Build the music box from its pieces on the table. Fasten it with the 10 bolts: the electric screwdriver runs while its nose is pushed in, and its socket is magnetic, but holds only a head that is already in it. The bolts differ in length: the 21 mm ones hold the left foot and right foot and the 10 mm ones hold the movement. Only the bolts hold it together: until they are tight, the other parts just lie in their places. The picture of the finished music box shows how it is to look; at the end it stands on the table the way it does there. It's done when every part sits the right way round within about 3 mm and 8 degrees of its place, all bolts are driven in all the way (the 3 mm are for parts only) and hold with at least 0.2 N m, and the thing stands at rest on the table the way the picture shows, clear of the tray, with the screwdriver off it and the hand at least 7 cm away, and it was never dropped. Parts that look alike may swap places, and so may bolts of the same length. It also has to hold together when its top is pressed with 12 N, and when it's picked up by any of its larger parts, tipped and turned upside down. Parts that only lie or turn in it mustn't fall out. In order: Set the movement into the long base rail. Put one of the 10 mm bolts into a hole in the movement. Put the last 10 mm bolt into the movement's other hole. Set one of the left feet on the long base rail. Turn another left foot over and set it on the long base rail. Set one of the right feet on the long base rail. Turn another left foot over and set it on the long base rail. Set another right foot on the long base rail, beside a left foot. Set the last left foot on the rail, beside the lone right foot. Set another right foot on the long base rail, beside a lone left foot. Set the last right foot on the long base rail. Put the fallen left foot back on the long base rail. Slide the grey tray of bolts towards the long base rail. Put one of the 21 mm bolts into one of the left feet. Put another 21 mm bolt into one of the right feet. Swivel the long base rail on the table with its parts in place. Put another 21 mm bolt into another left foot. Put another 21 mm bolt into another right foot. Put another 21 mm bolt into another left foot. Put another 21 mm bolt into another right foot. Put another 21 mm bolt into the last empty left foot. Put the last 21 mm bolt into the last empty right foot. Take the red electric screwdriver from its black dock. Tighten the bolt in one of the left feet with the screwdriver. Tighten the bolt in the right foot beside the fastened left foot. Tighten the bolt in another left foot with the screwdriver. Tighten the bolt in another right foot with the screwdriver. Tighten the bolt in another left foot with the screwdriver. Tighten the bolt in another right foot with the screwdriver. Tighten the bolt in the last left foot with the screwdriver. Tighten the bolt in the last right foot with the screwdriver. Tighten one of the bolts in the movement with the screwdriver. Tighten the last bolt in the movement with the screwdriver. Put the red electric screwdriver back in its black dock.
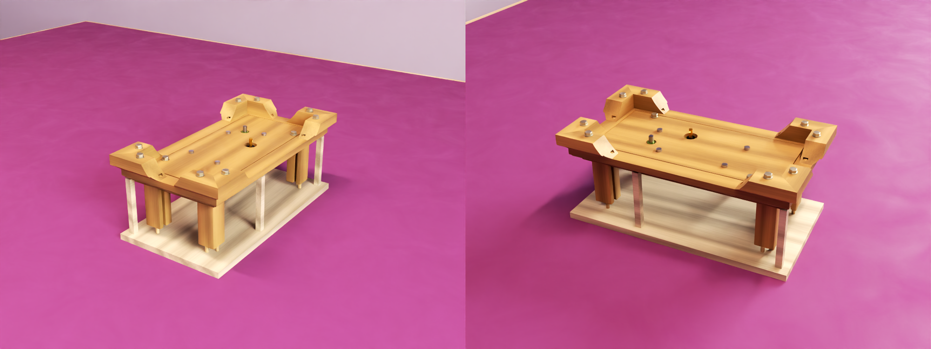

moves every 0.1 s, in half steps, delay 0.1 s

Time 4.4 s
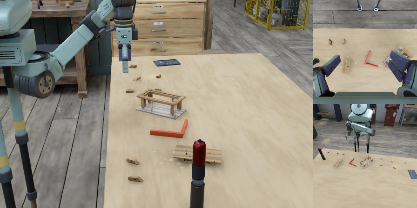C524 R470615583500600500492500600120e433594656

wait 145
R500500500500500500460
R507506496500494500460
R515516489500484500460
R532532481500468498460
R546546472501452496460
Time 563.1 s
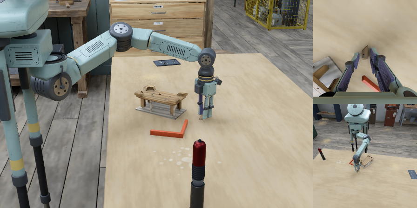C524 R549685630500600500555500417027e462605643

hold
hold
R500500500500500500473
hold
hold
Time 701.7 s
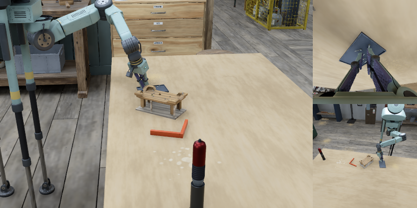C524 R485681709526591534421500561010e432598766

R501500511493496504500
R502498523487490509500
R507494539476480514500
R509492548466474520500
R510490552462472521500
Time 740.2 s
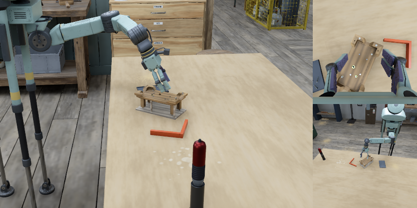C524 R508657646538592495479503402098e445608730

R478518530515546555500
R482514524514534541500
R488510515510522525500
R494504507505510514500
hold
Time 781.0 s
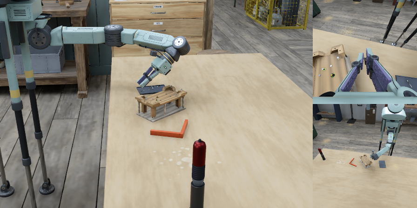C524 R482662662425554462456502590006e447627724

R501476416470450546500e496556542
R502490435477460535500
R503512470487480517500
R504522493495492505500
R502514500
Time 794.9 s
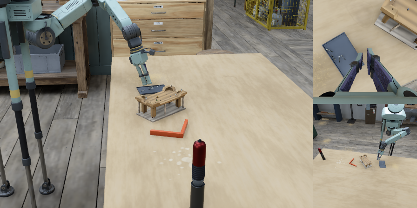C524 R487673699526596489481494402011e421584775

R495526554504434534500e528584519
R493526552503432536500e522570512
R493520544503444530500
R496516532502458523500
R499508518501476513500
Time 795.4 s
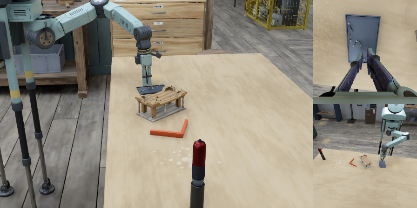C524 R486678711503600500533499406011e426598778

R500506508
hold
hold
hold
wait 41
R500500500500500502500
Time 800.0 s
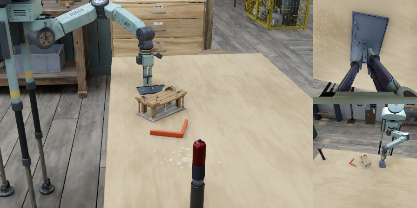C524 R486679712500600500537500407011e426598777

R501502502496500509500
R504504507493502521500
R511506513487504536500
R513510514482504545500
R513514514482504545500
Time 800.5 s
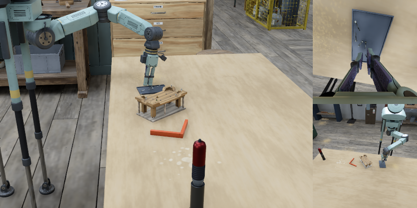C524 R488680714477597491535500406011e431607774

R509516513487502536500
R506514510492502523500
R505512505
R507508504
R511504505
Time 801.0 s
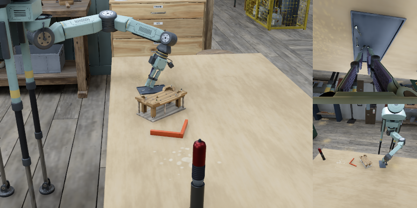C524 R490683717460591486534500406011e436615768

R511500505
R509498504
R506492501
R500484498
R499484498
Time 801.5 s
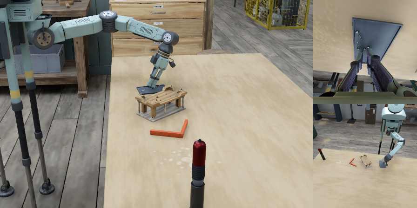C524 R492682717460591486534500406011e436614767

hold
hold
hold
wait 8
R498500500501500496505
R495498497505502487500
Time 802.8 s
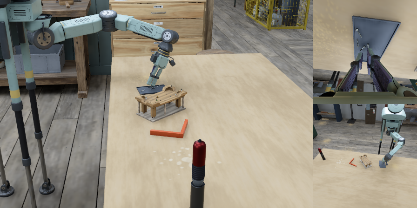C524 R492681717461591486534500406013e436613767

R491494494509504473500
R487492486516508454497
R485490484517508449500
R485490486513508456500
R490492491507506473500
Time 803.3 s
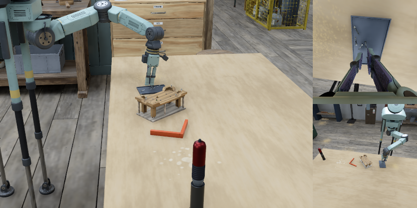C524 R488679714495600499528500404013e428600776

R495496497503502488500
hold
hold
hold
hold
hold
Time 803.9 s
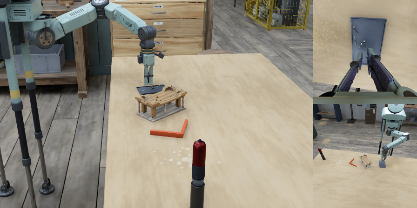C524 R488678714500600500527500404013e426598777

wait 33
R509506504
R521512507500498500500
R530518512500496500500
R534522513500494500500
R534524513500494500500
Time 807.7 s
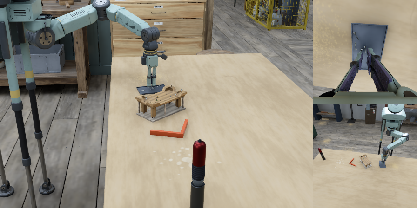C524 R493682716500600500530500404013e429601776

R531526510500494498500
R521522505
R508518502
hold
R500506502500500500500
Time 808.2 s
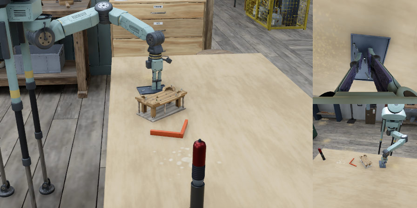C524 R498686717500600500532500405013e431605774

hold
R500506500500500500494
R500506500500500500494
R500506502500500500494
hold
hold
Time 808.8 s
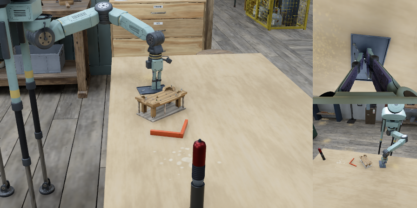C524 R498686717500600500532500405006e431605774

R500504500
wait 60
R500496500
R500486500
R503468495500510494500
R508454484500526484500
R514454470501542473500
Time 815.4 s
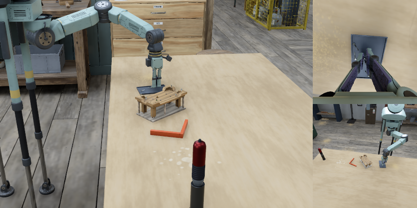C524 R499681715505600499524498403006e429601775

R518464463500552467500
R519472459497558462500
R519474457495560462500
R517476457491562463500
R516478454488562464500
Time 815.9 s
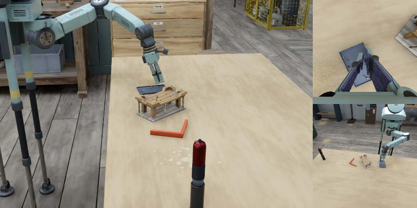C524 R503673705534593486472496404006e424600781

R515478456484562465500
R513480456480560466500
R514478454475560469500
R512478453472560472500
R512476453469560476500
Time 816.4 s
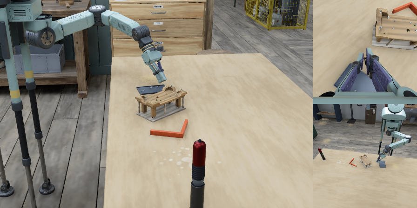C524 R506667693541576449425496434006e420615790

R514476454467562477500
R514478454465560483500
R510480453462562486500
R510480453459564490500
R509478457461562492500
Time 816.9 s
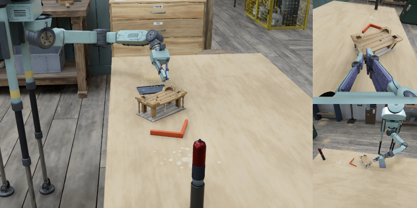C524 R510660681511548413401495485006e426645780

R508482459462558495500
R507490463466552496500
R504498468472542497500
R501510480484524498500
R498518491
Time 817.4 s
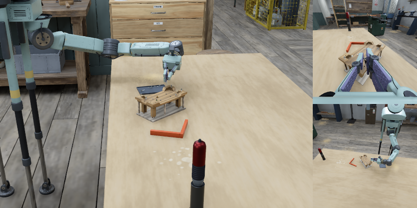C524 R511659673475523406403500526006e439648753

hold
R500504500502500500500
hold
hold
hold
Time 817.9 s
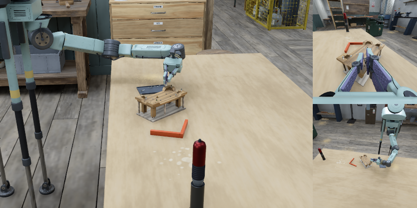C524 R511660673474524406404500526006e439648753

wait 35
R502502500
R504506501
R506508501
R504508501
R500506500
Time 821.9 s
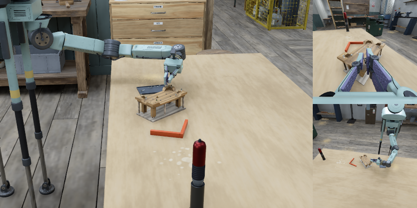C524 R512662673474524406404500526006e440648751

R499504498
R499504498
R499504496
R501506496
R500508498
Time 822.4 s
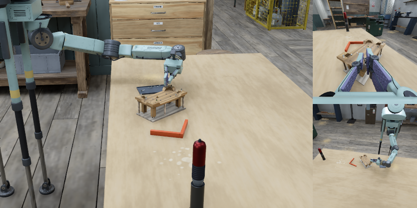C524 R512663672474524406404500526006e440648751

R500504502
hold
R500500500
hold
hold
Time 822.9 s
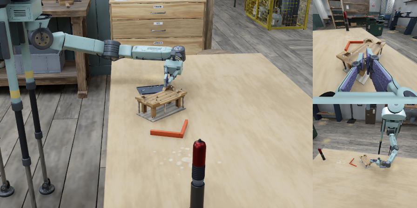C524 R512663672474524406404500526006e439649751

hold
hold
hold
R500500500500500500503
hold
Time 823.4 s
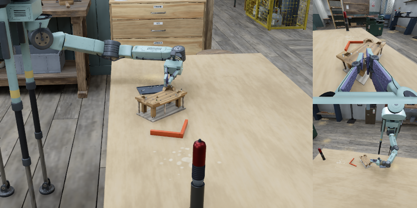C524 R512663672474524406404500526008e439649751

hold
hold
R500498500
hold
hold
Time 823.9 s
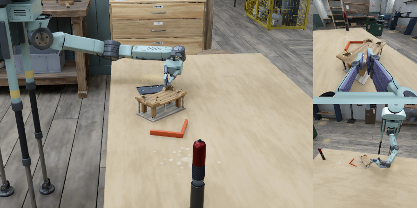C524 R512663672474524406404500526009e439649751

hold
R500500500500500500507
hold
hold
hold
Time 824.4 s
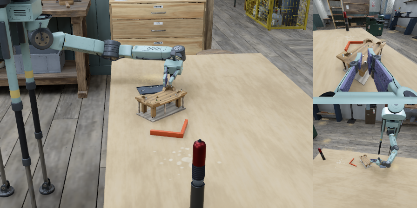C524 R512663672474524406404500526016e439649751

hold
R500494502
R500488502
R500476502
R500470502
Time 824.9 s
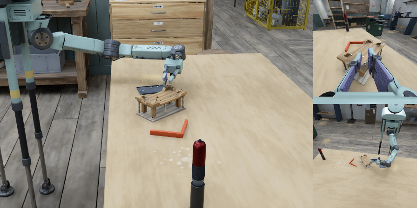C524 R511660672474524406404500526016e439648752

R499468504
R499474506
R501484504
R501494502
hold
